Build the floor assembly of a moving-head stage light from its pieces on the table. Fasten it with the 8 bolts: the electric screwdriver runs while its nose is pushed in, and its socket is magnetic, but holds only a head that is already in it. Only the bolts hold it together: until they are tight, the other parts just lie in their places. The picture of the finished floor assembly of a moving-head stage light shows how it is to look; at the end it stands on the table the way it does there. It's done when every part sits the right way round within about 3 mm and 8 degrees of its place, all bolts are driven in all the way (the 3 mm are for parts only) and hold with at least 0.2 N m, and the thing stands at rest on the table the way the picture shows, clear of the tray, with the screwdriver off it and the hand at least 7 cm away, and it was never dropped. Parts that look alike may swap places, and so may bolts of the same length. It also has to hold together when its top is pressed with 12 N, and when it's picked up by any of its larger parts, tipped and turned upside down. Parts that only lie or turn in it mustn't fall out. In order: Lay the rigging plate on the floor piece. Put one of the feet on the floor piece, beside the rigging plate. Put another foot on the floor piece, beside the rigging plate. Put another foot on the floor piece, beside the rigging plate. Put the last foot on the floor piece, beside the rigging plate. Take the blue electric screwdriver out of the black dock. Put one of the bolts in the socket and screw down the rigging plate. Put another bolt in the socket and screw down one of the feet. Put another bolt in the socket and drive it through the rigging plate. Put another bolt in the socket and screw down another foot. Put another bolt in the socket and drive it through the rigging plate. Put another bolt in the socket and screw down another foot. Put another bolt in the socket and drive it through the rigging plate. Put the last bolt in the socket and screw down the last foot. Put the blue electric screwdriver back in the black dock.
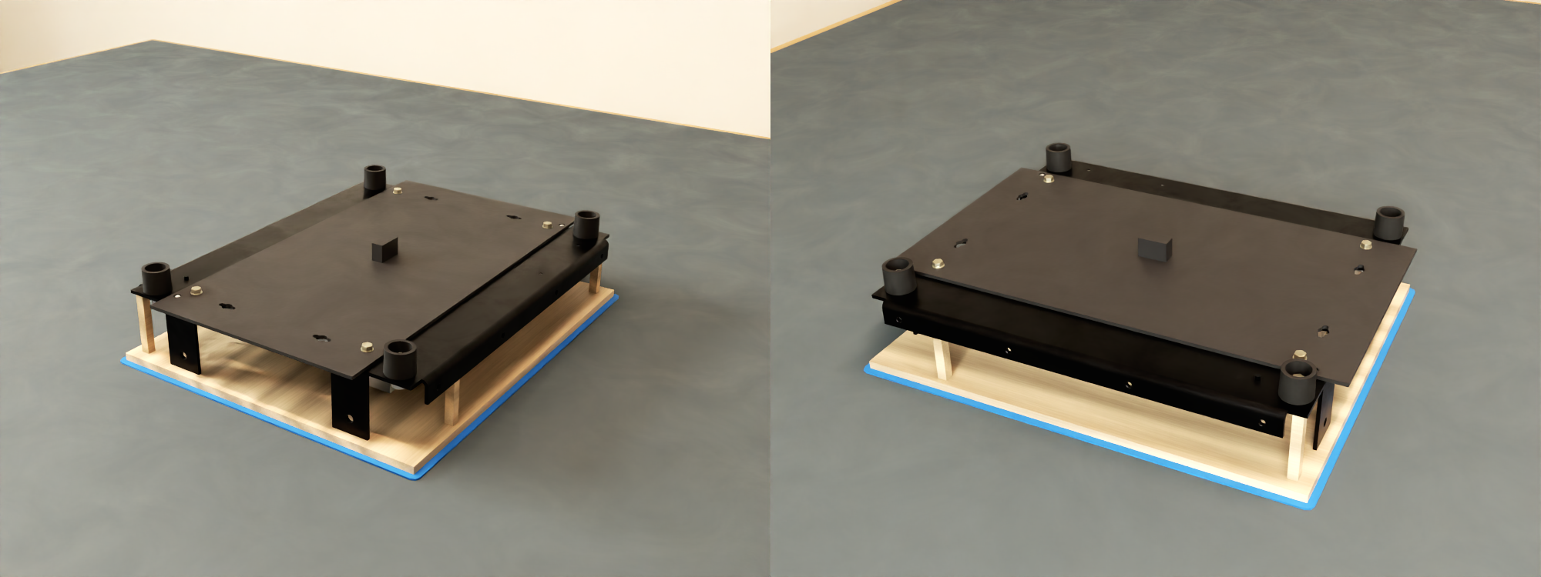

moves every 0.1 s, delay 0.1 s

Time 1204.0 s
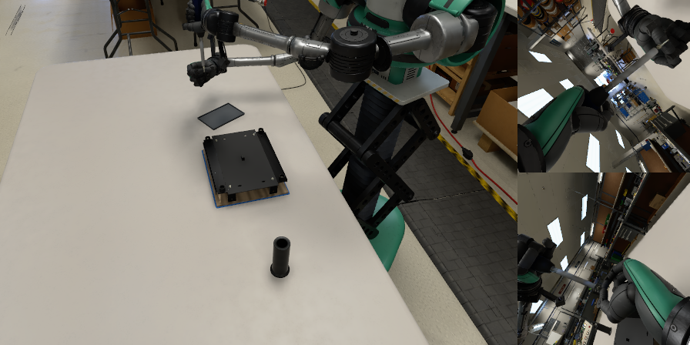C542 R456640525538468413409502459000t518540605i519552607m507545563r490543556l478542551e544650583 L441602531405507529470487406000t535436602i520462567m506463567r491467563l478468560e550587449

R500497499
hold
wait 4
Ri501497499
hold
hold
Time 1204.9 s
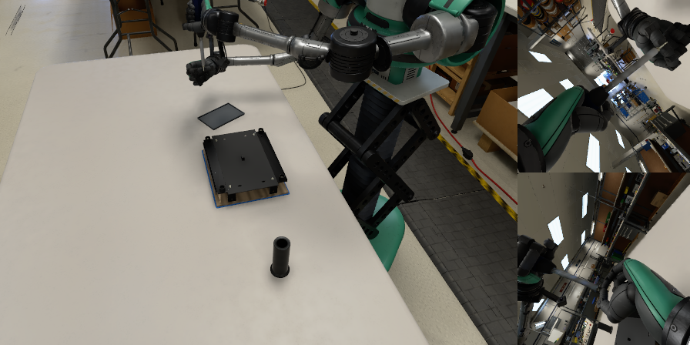C542 R456639525539468414409502458000t518540605i520552608m507545563r490543556l478542551e543650583 L441602531405507529470487406000t535436602i520462567m506463567r491467563l478468560e550587449

Ri500497498
hold
hold
hold
hold
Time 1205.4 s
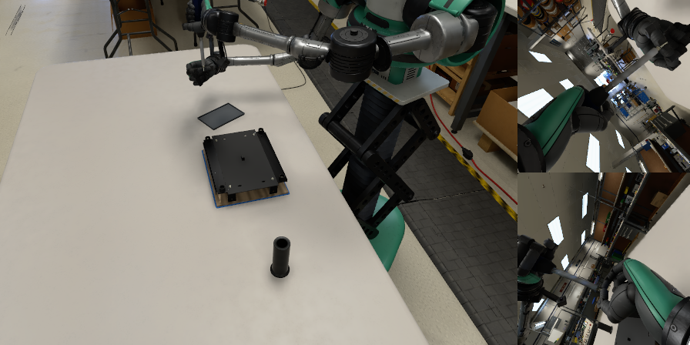C542 R456639525539468414409502458000t517540605i519552608m507545563r490543556l478542551e543650583 L441602531405507529470487406000t535436602i520462567m506463567r491467562l478468560e550587449

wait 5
Ll499491486
Lr499489491
hold
Li501493492
Ll500490487
hold
R501499500t501504498
R501498501
R502497501
R501498501500498500500 Lm499491492
R500499500500495500500
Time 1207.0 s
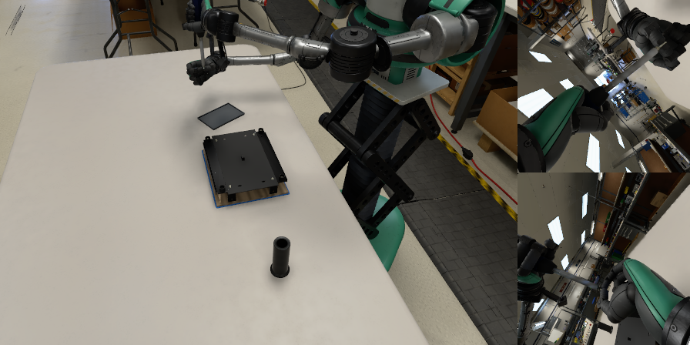C542 R457639525539468414409502458000t517540605i519552608m507545563r490543556l478542551e543650583 L441601531405507529470487406000t535436602i520462567m506463567r491467563l478468559e550587449

R499499499500492500500
R499499499500490500500 L500500500
R500499499500488501500
R500498499500487501500
R500498500500487500500
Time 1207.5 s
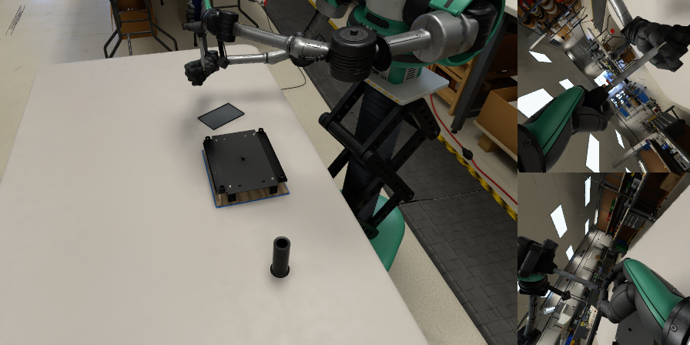C542 R457639525555468423419501441000t517540605i519552608m507545563r490543556l478542551e533646583 L441602531405508529470487406000t535436602i520462567m505463567r491467563l478468560e550587449

R500499500500489500500 Lr499490490
R500499500500491500500
R501499500501494501500
R501499500
R501500499 Lm500491492
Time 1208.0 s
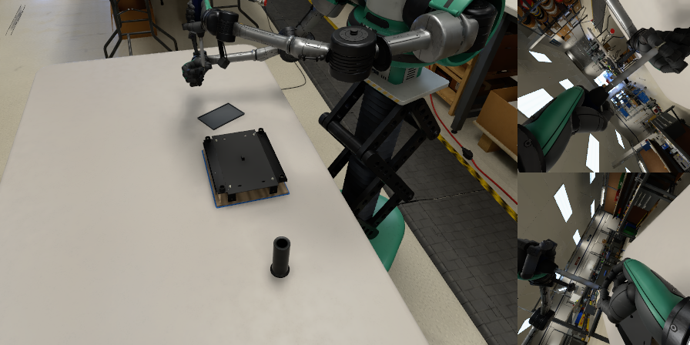C542 R457638525565468431428501431000t517540605i519552608m507545563r490543556l478542551e526643583 L441602531405507529470487406000t535436602i520462567m505463567r491467562l478468559e550587449

R500501499500500500500
R500502500
hold
hold
hold
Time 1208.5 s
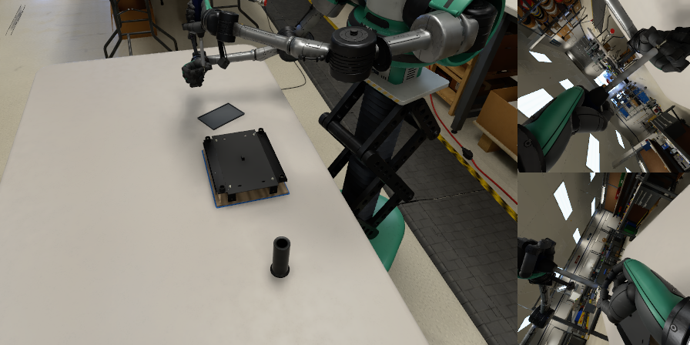C542 R457639525565468431428501431000t518540605i519552608m507545563r490543556l478542551e526643582 L441602531405507529470487406000t535436602i520462567m505463567r491467562l478468559e550587449

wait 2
Rt502505498
hold
R501501500
Ll500490487
R501502500
R500502500
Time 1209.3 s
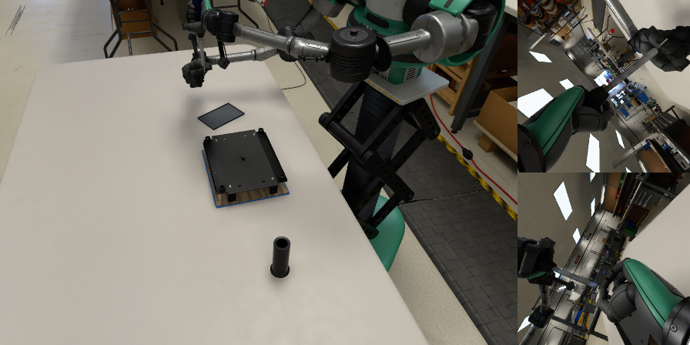C542 R457640525565468431428502431000t519540606i519552608m507545563r490543556l478542551e526643582 L441602531405507529470487406000t535436602i520462567m505463567r491467562l478468560e550587449

Rt500504497 Lm500491492
hold
R501500500 Li500493492
Lr499489491
hold
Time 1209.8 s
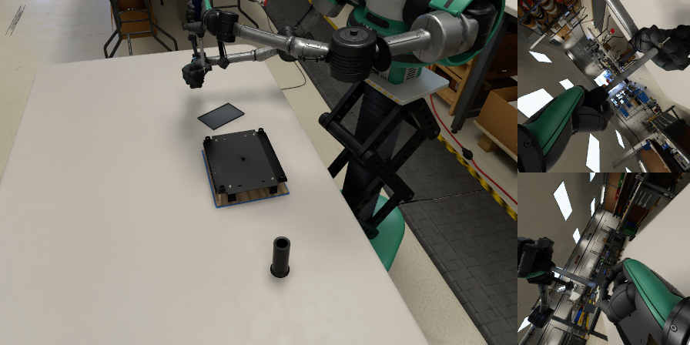C542 R457640525565468431428502431000t519540606i519552608m507545563r490543556l478542551e526642582 L441602531405507529470487406000t535436602i520462567m506463567r491467563l478468560e550587449

hold
hold
hold
hold
Li501493492
hold
hold
Lr498490491
hold
hold
hold
hold
hold
Ll499490488
hold
Lr499490490
hold
Lm500491491
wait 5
Ll500490487
hold
R500498500500501500500
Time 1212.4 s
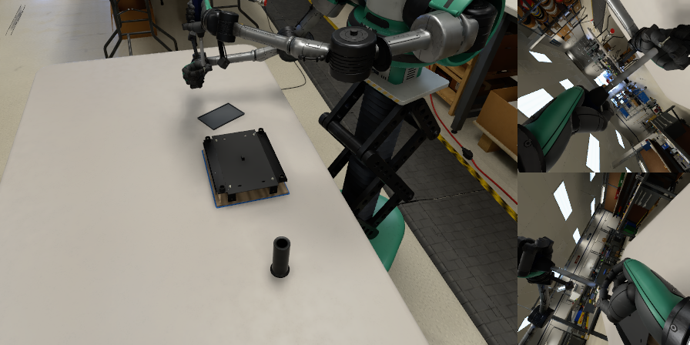C542 R457640525565468431428502431000t519540606i519552608m507545563r490543556l478542551e526643582 L441602531405507529470487406000t535436602i520462567m506463567r491467563l478468560e550587449

R500496500500502500500
R500495500500503500500
R500496500
R500497500500502500500
Ll499491487
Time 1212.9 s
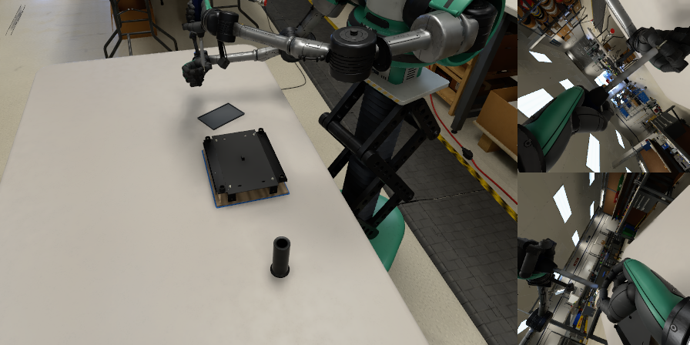C542 R457639525563469429425501434000t518540606i519552608m507545563r490543556l478542551e528644583 L441602531405507529470487406000t535436602i520462567m506463567r491467563l478468560e550587449

hold
hold
Lr499490491
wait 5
Ll500490487
hold
hold
Rt499505497
hold
hold
hold
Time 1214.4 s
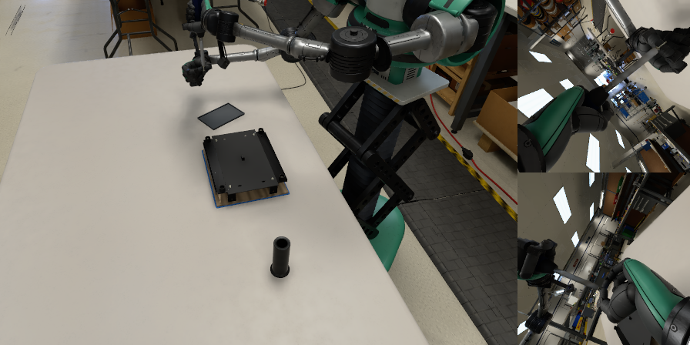C542 R457638525562468428425501434000t517540605i519553608m507545563r490543556l478542551e528644583 L441602531405507529470487406000t535436602i520462567m506463567r491467563l478468560e550587449

hold
Lr500490490
Lm499491492l500491486
hold
hold
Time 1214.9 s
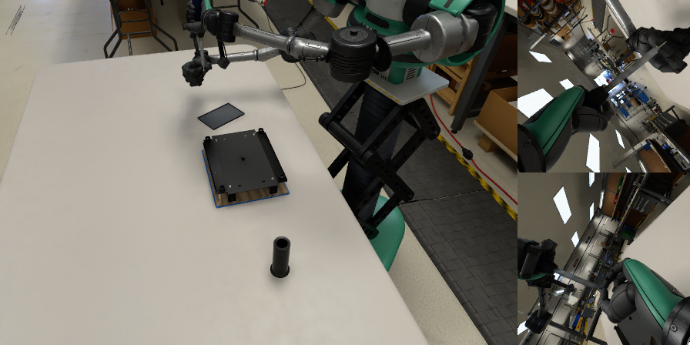C542 R457638525562468428425501434000t517540605i519553608m507545563r490543556l478542551e528644583 L441602531405507529470487406000t535436602i520462567m505463567r491467563l478468559e550587449

hold
Lr499490491
hold
R501499501t501504497
R501498501
R501498500500502500500 Lr498490491
R500499499500505500500
R501499500500507500500
R502499501500509500500 Li501493492m500491491
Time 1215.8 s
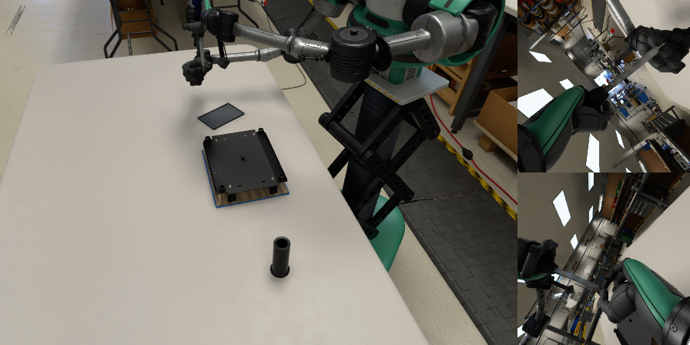C542 R457638525558469425421501438000t517540605i519552608m507545563r490543556l478542551e531645583 L441602531405507529470487406000t535436602i520462567m505463567r490467563l478468559e550587449

R502499501500512500500 Ll500490487
R502499500499514500500 L501499500500500500500
R501499500499514500500
R501500500500514500500e525508500 L500499500
R501500501500513500500
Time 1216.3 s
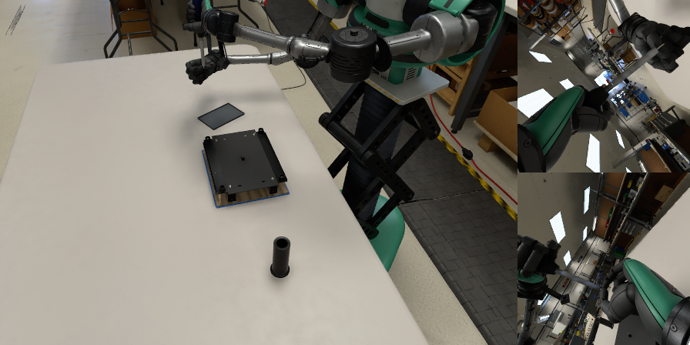C542 R456638525537469413408501461000t518540605i519553608m507545563r490543556l478542551e543650583 L441602531405507530470487406000t535436602i520462567m505463567r490467563l478468560e550588449

R502499501500511499500
R501499500500508499500t501505498
R501499500500506500500e510502503
R501500500e505500507
R501501500t501505497
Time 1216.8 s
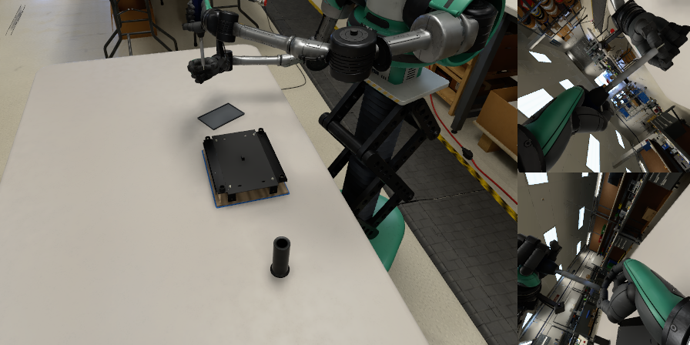C542 R456638525527469409404502471000t518540605i519553608m507545563r490543556l478542551e550652584 L441602531405507530470487406000t535436602i520462567m505463567r490467563l478468560e550588450

R500502499e500499503 Lm500491492
R500502499
hold
Lr499490490
hold
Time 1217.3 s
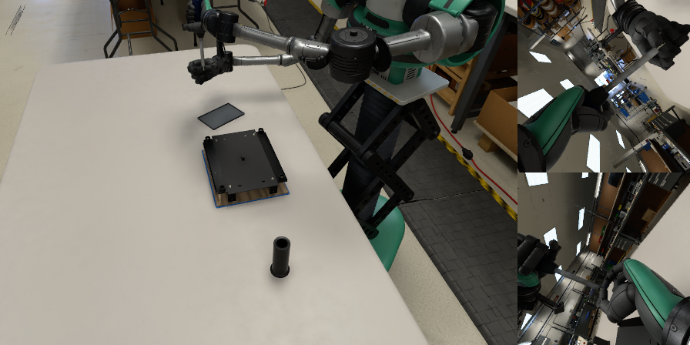C542 R456638525527468409404502471000t518540605i519553608m507545563r490543556l478542551e550651585 L441602531405507530470487406000t535436602i520462567m506463567r491467562l478468560e550588450

hold
Ll499490487
hold
hold
Rt500505497
hold
hold
Lr499489491
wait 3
R500501500499501500500t500502498i500498499
Rt500501500i500499500
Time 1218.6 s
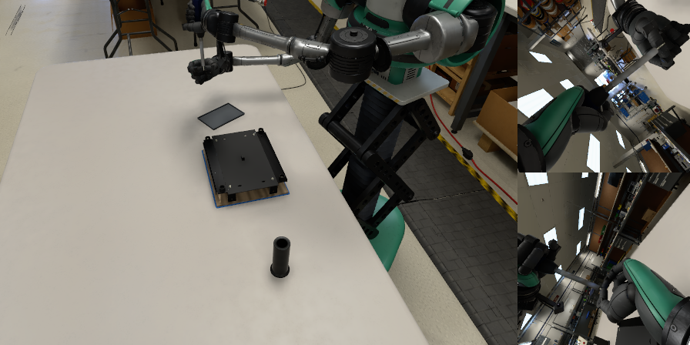C542 R456639525527468409404501471000t518540606i519553608m507545563r490543556l478542551e550652585 L441602531405507530470487406000t535436602i520462567m506463567r491467563l478468560e550588450

R501500500500500500500t500499500i500501500
Rt500498500i500502500
Rt500497500i500503500
R500499500t500496500i499504500
Ri499505500m500500501r500500501l500500501
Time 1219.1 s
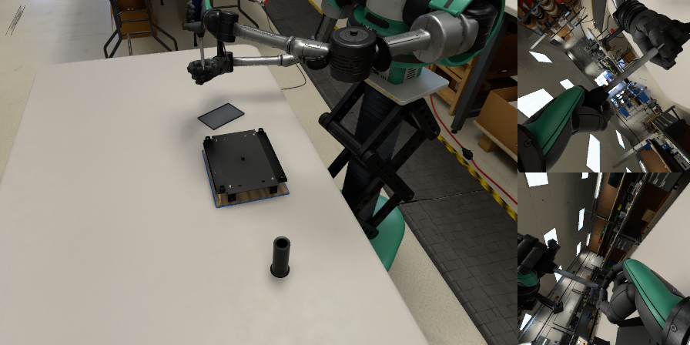C542 R456639525527468409404501471000t518536606i519556608m507545563r490543556l478542551e550652585 L441602531405507529470487406000t535436602i520462567m506463567r491467563l478468560e550588450

Rm500499505r500500503l501498503
Rt500499501m500499506r500499504l500499503
Rm500500506r500498507l501498505
R501501500m500500503r500499504l500499503 L501499498
R501504500501500501500t500499500m500500502r500501504 L502498493
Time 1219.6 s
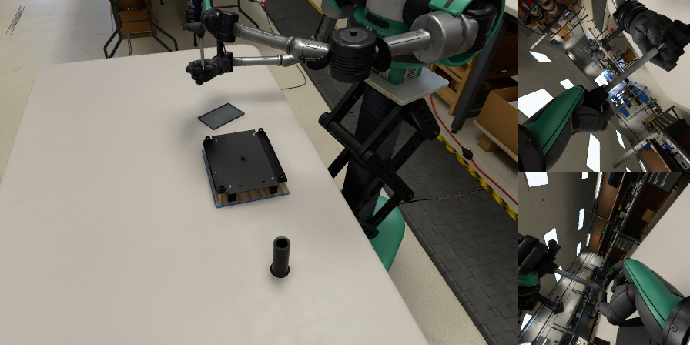C542 R456639525527468409404501471002t518535606i518560608m507544570r490541563l478540556e550652585 L441602530405507529470487406000t535436602i520462567m506463567r491467563l478468560e550588449

R502505500505499503500m500500502r500500502l500500502 L504501484500499500500
R503503500510497507500 L506507473500498500500i500493492
R505500500516496510500m500500502r500499501 L508514463500497499500
R506499499520495512500m500500502r500499501l500500502 L509518456500496499500r499490490
R507498498522495514500r500499501 L510521453500495499500l500490488
